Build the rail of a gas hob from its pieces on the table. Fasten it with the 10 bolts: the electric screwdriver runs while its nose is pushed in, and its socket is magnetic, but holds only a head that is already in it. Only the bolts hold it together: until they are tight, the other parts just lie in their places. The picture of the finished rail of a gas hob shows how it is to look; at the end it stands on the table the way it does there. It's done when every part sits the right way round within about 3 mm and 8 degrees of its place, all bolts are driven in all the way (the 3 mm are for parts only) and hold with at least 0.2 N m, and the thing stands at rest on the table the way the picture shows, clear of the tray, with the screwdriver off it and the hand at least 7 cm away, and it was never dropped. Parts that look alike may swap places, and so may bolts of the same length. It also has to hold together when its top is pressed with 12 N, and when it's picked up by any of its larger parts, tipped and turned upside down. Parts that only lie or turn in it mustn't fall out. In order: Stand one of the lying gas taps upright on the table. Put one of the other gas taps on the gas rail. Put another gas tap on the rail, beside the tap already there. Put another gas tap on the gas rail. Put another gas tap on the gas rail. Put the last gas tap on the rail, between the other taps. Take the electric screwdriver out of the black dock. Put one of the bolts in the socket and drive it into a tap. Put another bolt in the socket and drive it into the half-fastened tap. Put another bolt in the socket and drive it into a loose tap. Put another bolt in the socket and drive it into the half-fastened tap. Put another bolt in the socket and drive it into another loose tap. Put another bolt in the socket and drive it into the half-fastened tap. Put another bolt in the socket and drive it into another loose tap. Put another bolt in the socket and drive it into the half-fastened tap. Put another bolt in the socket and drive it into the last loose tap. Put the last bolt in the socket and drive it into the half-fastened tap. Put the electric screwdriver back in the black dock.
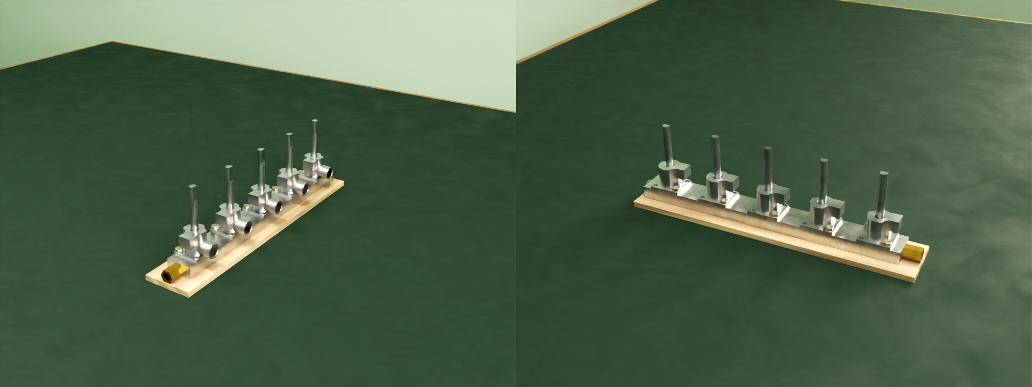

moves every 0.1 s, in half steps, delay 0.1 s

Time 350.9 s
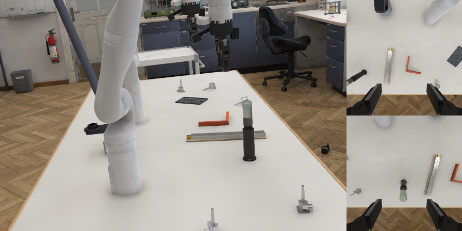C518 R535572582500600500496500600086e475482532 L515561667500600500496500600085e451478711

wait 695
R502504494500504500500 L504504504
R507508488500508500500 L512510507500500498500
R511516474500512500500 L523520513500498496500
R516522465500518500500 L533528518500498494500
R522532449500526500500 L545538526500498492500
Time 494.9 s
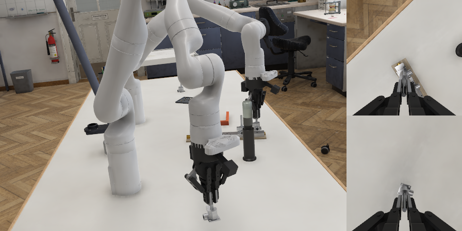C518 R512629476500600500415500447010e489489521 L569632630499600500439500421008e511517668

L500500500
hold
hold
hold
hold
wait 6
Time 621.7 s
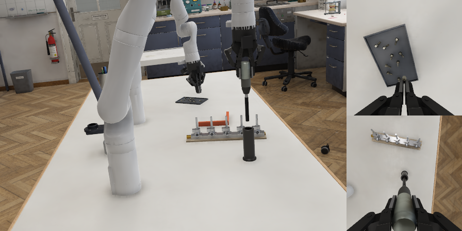C518 R553579582500600500600500504032e486485544 L521641773511599489572500569003e490496744

hold
hold
hold
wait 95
L500498498
L502496494500504500500
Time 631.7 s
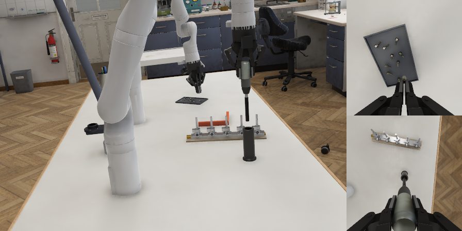C518 R553579582500600500600500504032e486485544 L521640773511599489572500569003e491496743

L505490488502512500500
L507484482504522502500
L511478478506530504500
L519476473506538506500
L524476465508546506500
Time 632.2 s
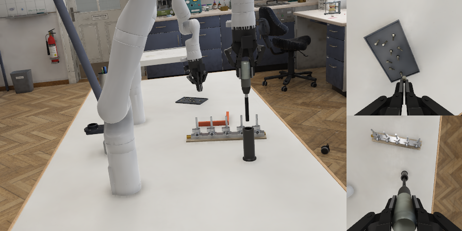C518 R553579582500600500600500504032e486485544 L523636768507599491586499552003e491494737

L528478461510552504500
L534482460512554503500
L538488462512556503500
L540494462512556503500
L542494466512556501500
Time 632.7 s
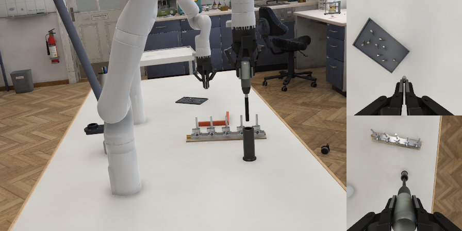C518 R553579582500600500600500504032e486485544 L532632758501600499600499504003e492492726

L542494462512558501500
L538496462512556499500
L536496460510556496500
L534496462510556494500
L534498460510556492500
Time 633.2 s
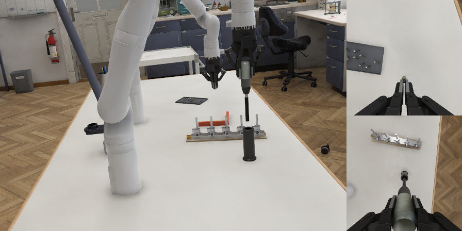C518 R553579582500600500600500504032e486485544 L543631748505600508588500453003e492491720

L532500459508556492500
L532498457508556492500
L532496457508556490500
L530498455506558490500
L528498459504556490500
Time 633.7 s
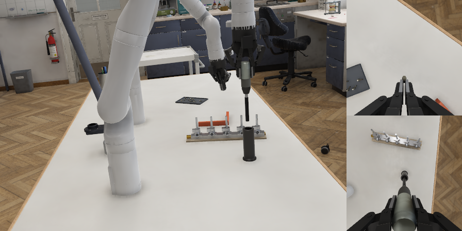C518 R553579582500600500600500504032e486485544 L551630737517598510553500415003e490490718

L524498459504556490500
L522498455503556488500
L520498453501556488500
L518496451501556488500
R502498502 L518494451499556488500
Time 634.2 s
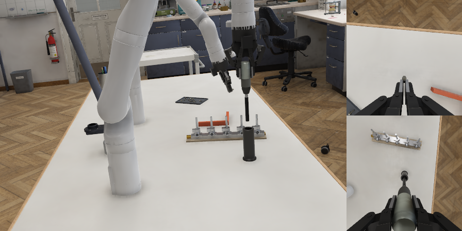C518 R553579582500600500600500504032e486485544 L557630725530595501503500400003e487489724

R502498510502498498500 L514498449497556488500
R503500524504494496500 L512500451495558488500
R502500540506488492500 L510500448494558490500
R503502556510484490500 L508498448492556490500
R505502572515480489500 L503500444492556490500
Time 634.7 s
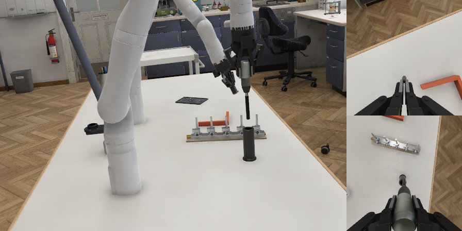C518 R554579590504600505599495512032e485485544 L560629711535592482453501412003e486493741

R506504586519474489500 L501500444490556492500
R507504598521470487500 L503500442490556494500
R509504605523470487500 L505498444488556493500
R507502608525468489500 L503498444488558493500
R505504608525468489500 L501498446488558495500
